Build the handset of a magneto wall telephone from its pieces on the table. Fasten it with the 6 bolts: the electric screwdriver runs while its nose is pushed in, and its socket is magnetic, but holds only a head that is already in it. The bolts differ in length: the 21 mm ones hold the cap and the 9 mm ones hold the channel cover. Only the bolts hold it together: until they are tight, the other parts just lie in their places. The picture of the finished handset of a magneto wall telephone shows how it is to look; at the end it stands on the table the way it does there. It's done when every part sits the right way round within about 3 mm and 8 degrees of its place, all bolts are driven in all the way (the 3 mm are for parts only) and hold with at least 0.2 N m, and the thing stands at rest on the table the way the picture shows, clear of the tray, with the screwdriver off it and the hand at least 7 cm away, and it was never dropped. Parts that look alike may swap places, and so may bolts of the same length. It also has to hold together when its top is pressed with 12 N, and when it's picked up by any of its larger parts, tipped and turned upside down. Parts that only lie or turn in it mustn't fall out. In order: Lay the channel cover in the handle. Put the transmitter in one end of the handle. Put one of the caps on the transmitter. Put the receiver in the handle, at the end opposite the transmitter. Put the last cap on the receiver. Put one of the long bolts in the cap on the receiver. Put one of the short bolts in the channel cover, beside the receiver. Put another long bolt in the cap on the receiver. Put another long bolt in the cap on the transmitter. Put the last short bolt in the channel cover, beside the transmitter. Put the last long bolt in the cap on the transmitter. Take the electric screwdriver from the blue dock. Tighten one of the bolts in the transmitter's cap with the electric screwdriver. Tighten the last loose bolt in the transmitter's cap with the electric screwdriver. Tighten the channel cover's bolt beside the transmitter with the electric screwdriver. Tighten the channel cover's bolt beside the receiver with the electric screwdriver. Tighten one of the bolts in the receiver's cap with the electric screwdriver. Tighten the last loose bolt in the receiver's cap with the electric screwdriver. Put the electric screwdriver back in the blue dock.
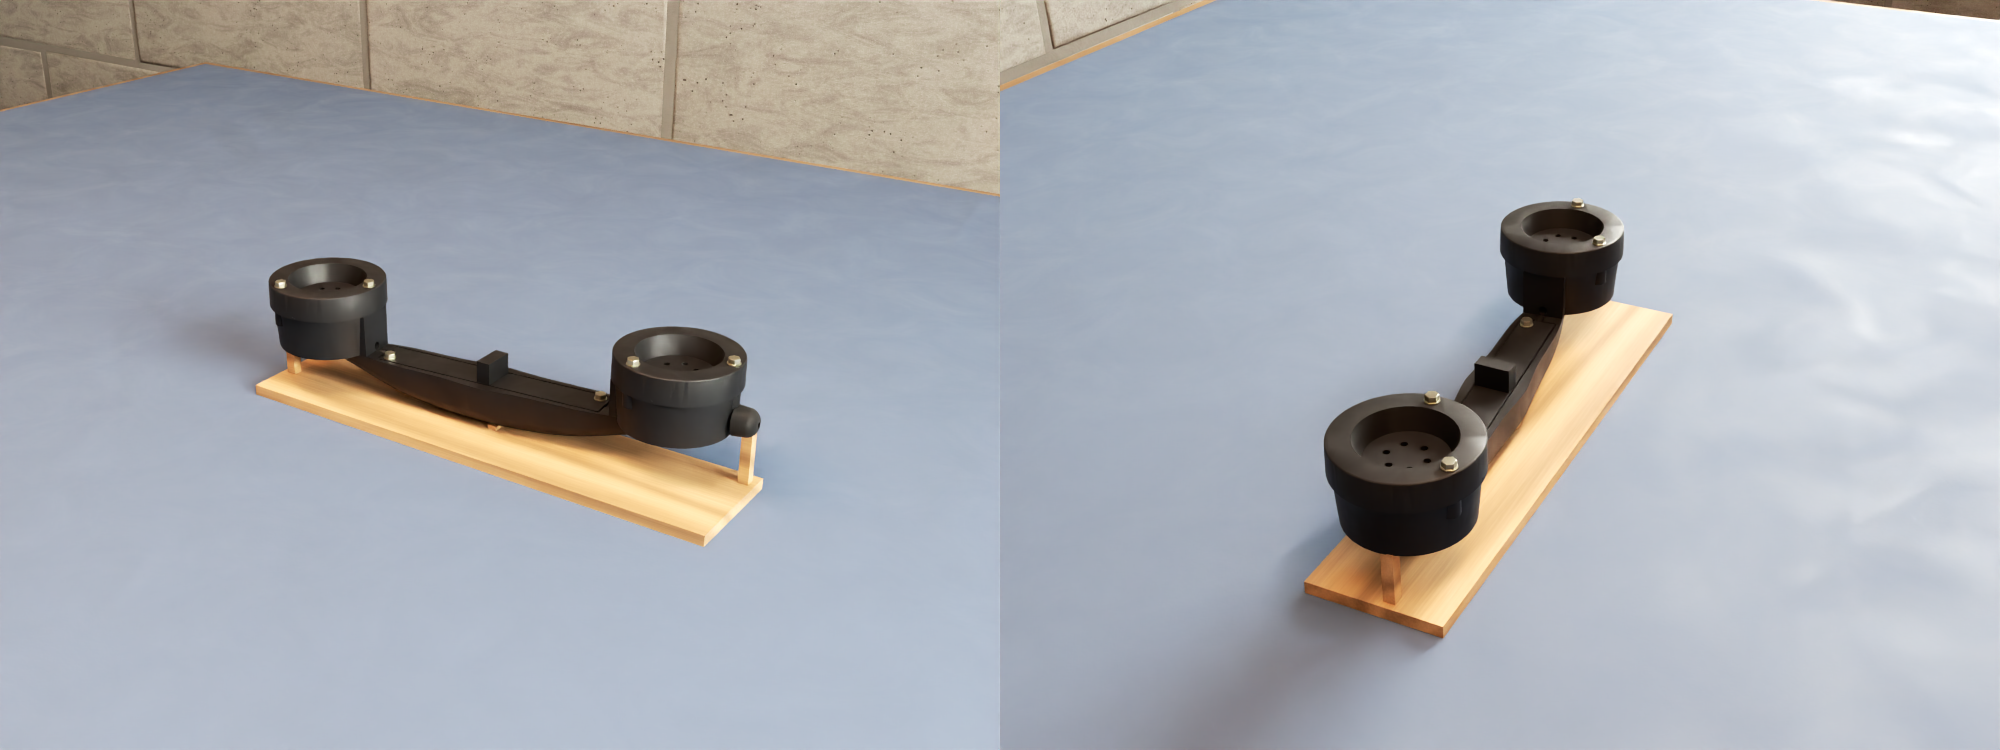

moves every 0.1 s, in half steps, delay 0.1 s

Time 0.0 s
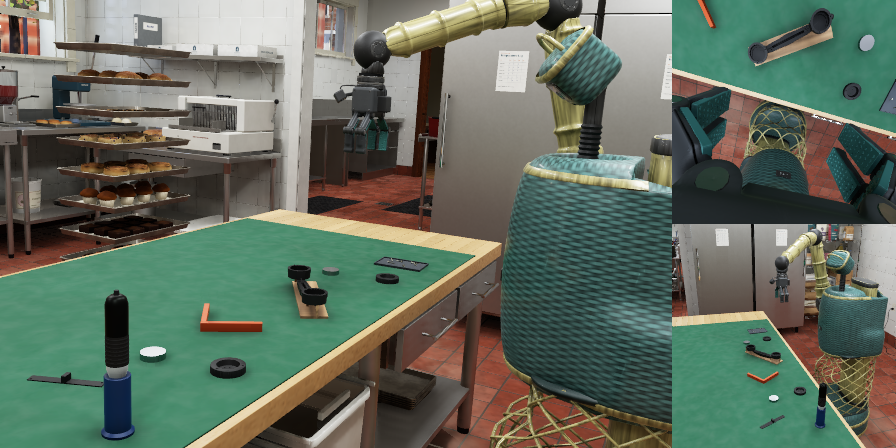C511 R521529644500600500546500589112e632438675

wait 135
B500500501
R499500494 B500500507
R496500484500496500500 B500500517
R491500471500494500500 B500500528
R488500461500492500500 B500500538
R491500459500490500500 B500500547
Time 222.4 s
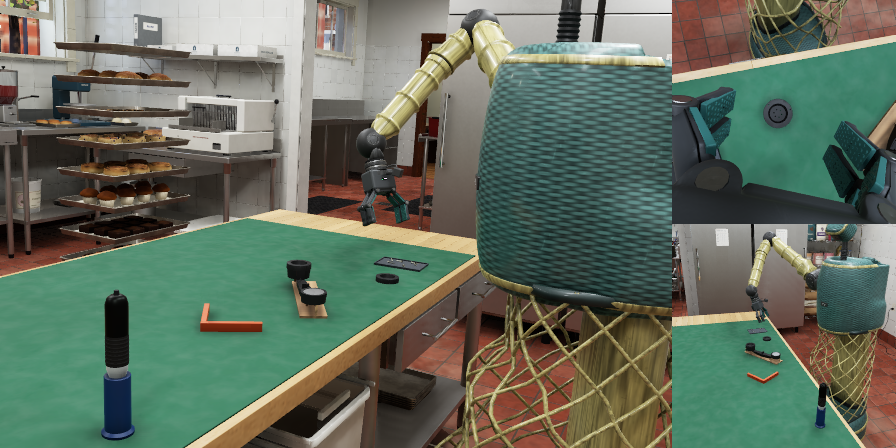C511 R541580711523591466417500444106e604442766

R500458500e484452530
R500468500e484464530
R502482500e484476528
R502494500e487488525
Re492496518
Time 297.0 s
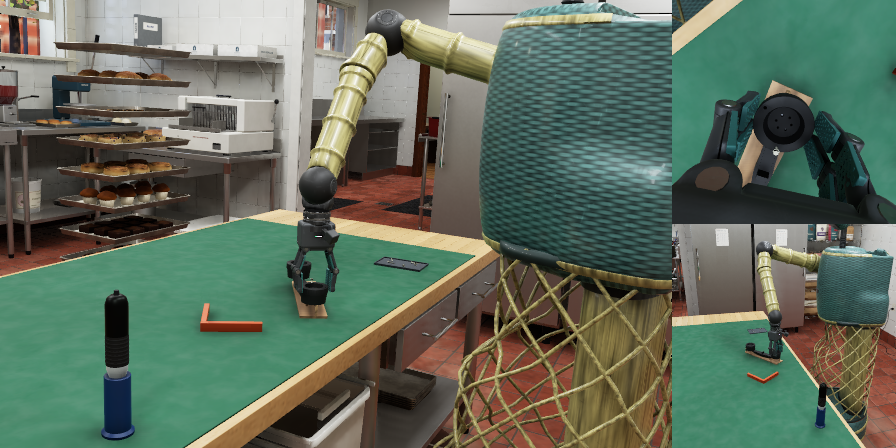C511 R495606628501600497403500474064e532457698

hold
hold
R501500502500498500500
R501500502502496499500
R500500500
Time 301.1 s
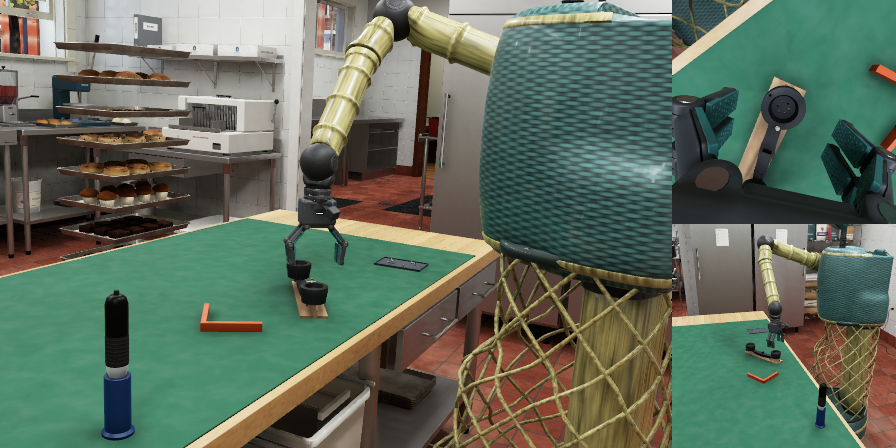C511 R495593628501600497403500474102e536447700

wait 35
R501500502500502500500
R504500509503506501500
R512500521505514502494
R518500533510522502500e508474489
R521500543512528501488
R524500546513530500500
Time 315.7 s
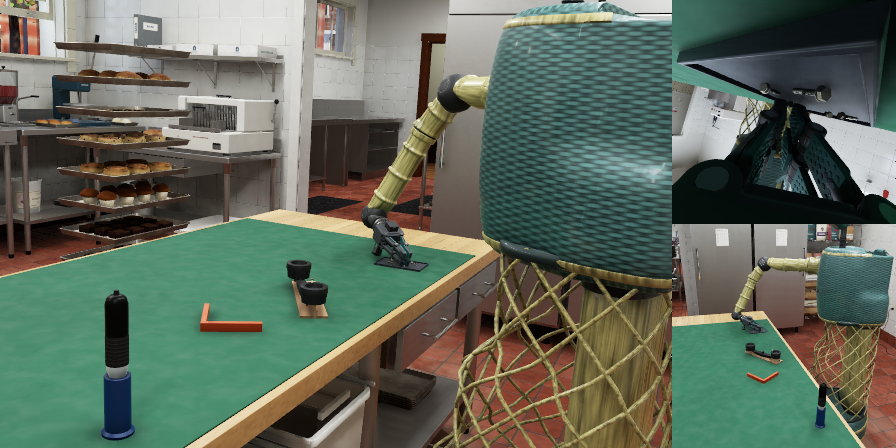C511 R558616748538537415591500541006e591492768

hold
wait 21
R502496499
R502490499
R498482496501498502500
R494472492504492503500
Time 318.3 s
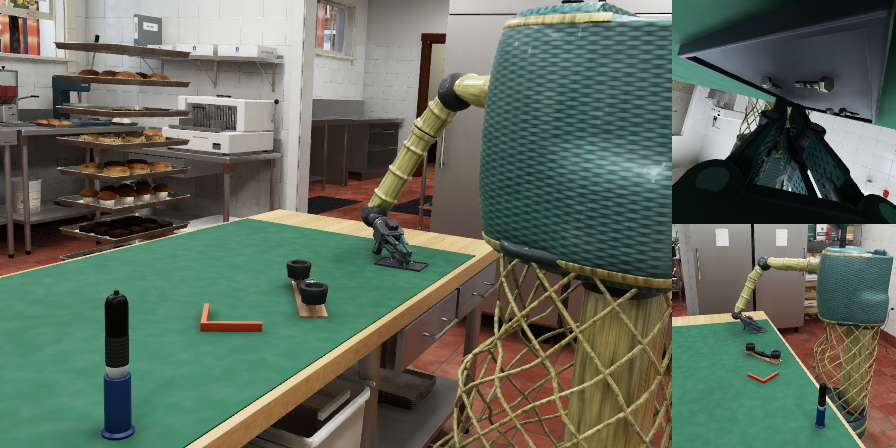C511 R559614747538537416591500542006e592490768

R490470483505486502500
R485474469508476503500
R482478462510470506500
R481480460512468507500
R481484460511468508500
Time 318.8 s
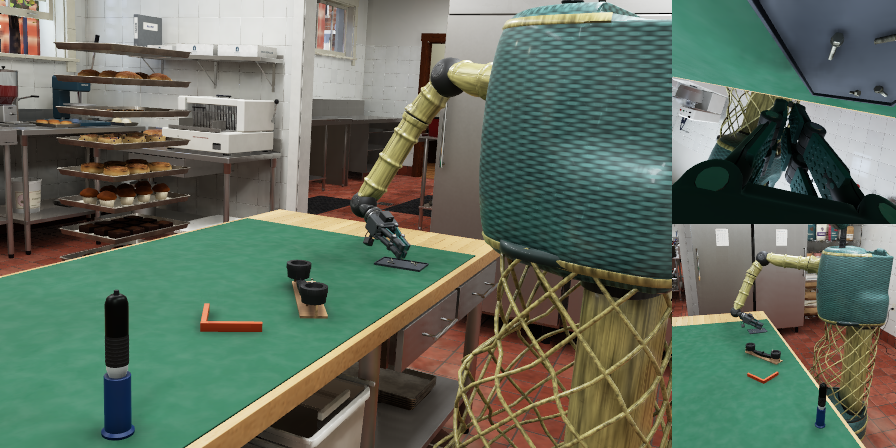C511 R555608740554546429579500561006e582478762

R479484461509466509500
R478486459509466509500
R477486458510466511500e454460460
R480488459510468511500
R481490460508468512500
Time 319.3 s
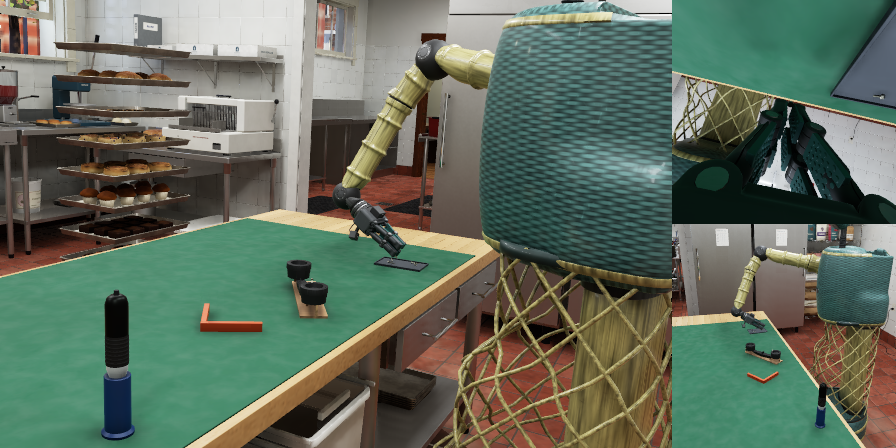C511 R549604729568557454556500583006e569467751

R481492460507466510500
R478492459505466511500
R479492457506468513500
R480490459504468513500e468466456
R482492458504468513500
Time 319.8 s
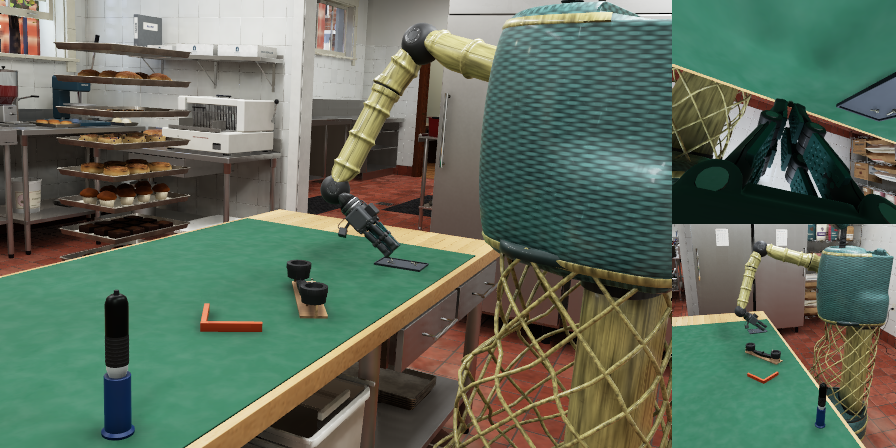C511 R544602717572567479528500596006e558457738

R480494459504468513500
R476494458502466513500
R476492458500466513500e474474455
R476494458500468513500
R477496458500468513500
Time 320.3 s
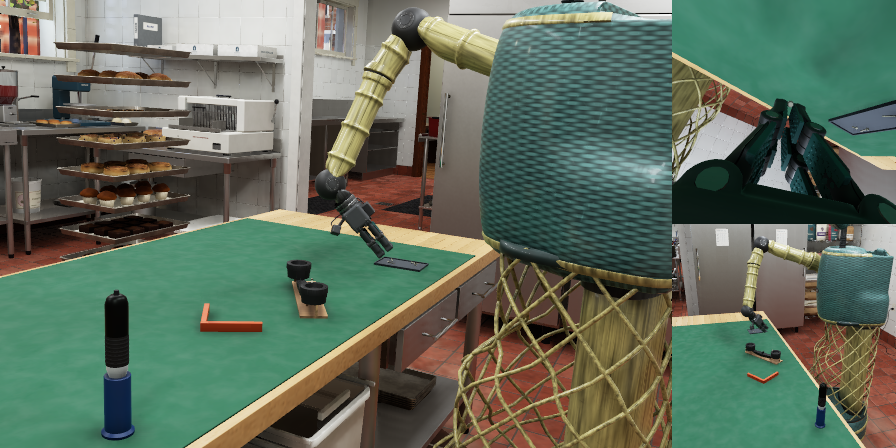C511 R538601706565576502496500600006e550449725

R476496458498468514500
R476496458498468514500e483476459
R478496459497468512500
R478498459495468513500
R477500458495466513500
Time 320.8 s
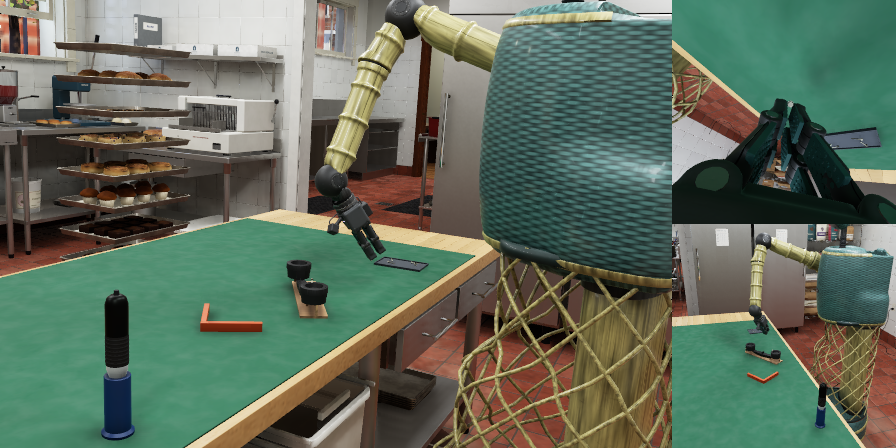C511 R531600695552583519466500594006e544443712

R477500456494466512500
R477500456493468512500
R476502458493468512500e492486469
R479502457492468511500
R479502457492468511500
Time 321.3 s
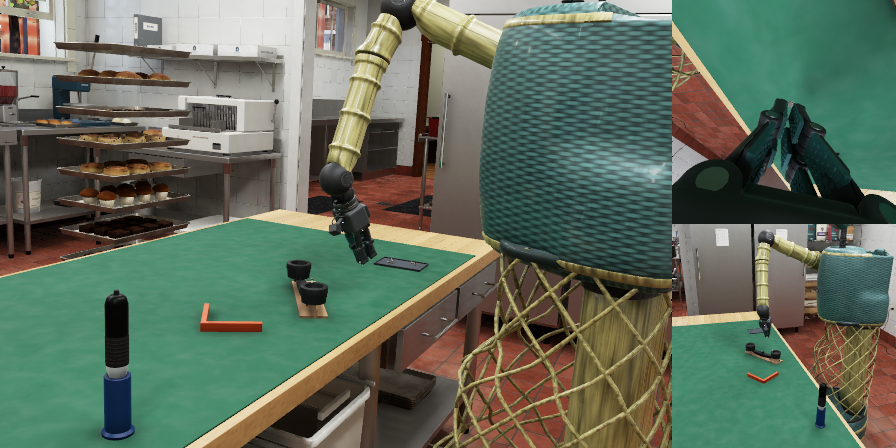C511 R525601683535590527438501578006e540439701

R479500457492468511500
R478502455489468510500
R477504456489466510500e496494482
R477504458488466508500e497500495
R477504456488468508500e501510517
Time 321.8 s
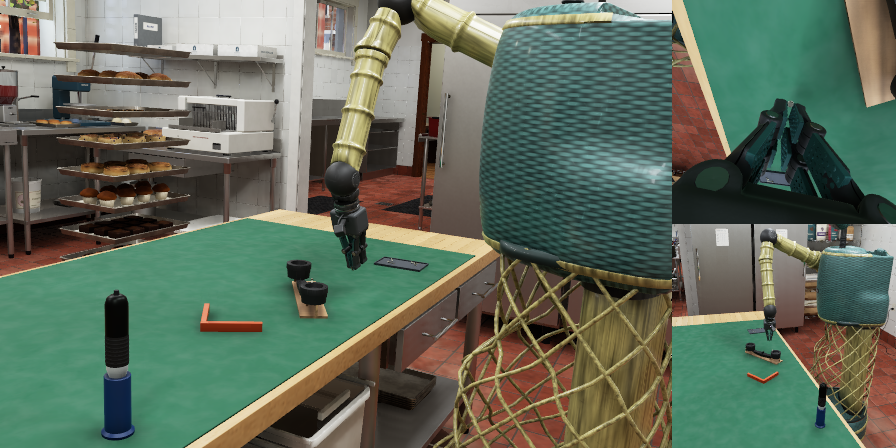C511 R519601671518595527416501555006e539437695

R477504456488468508500e502518528
R477506458487468506500
R477506458487468506500
R478506455487466504500e496510502
R478506455487466504500
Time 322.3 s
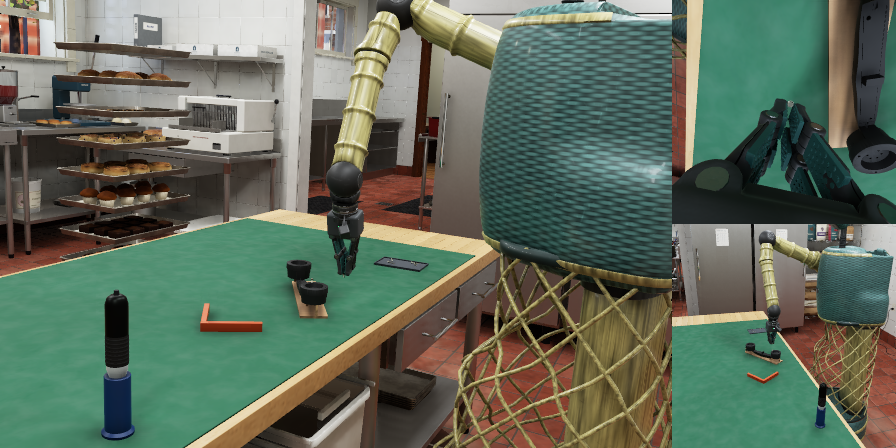C511 R513603658506598519403501526006e538441697

R478508459487468504500
R481508460486470502500e497520512
R483506464487472502500
R487504473491480500500
R492502484496488500500
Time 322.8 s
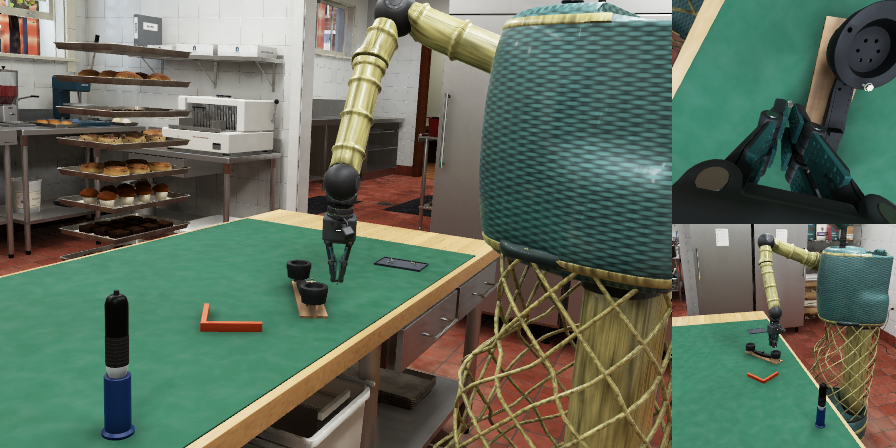C511 R508605649501600509400501500006e537445699

R497500493
R501500497
hold
hold
hold
hold
